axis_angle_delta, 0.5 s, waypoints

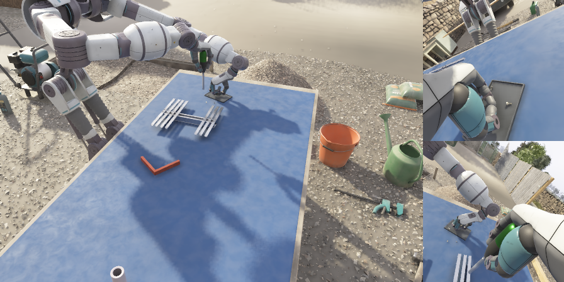R 745 -22 329, 9 18 -98, 32 93 20, 21, tips 22 36 153, 34 77 155, 9 77 154. L 733 292 8, -3 -1 -100, 89 45 -3, 0, tips 24 -50 133, 28 -65 135, 9 -55 84. Base. Camera 1231 -1426 968, -24 77 -59, 95 31 2

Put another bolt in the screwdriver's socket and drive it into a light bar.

right position: 0.0 0.0 0.1; gripper: 0.5; thumb: 0.4 2.7 -0.9; index: -0.3 -1.7 -0.6; middle: -0.1 -0.8 -0.4
left position: 0.0 0.0 0.8; rotation: 0.70 -0.69 0.16 0.1; thumb: 0.1 -0.3 -0.1; index: 0.1 0.2 -0.1; middle: 0.0 0.0 0.0
base: 0.0 0.0 0.0
